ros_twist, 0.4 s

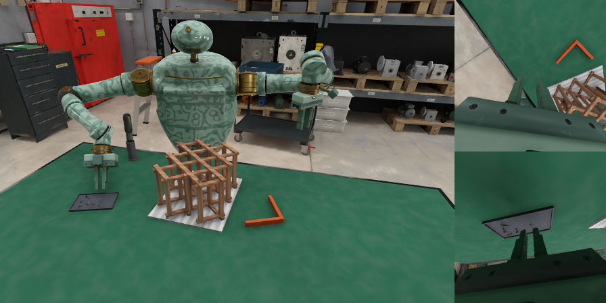R 511 -325 47, 60 6 -80, -11 99 0, 13. L 440 419 274, 0 0 -100, 56 -83 0, 26. Base. Camera 1320 127 628, -88 2 -47, 1 100 2

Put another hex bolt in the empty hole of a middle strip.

right_twist: {linear: {x: 0.008, y: 0.000, z: -0.017}, angular: {x: 0.00, y: 0.00, z: 0.00}}
right_gripper: {position: 0.013}
left_twist: {linear: {x: 0.000, y: 0.000, z: 0.000}, angular: {x: 0.00, y: 0.00, z: 0.00}}
left_gripper: {position: 0.026}
cmd_vel: {linear: {x: 0.000, y: 0.000}, angular: {z: 0.000}}
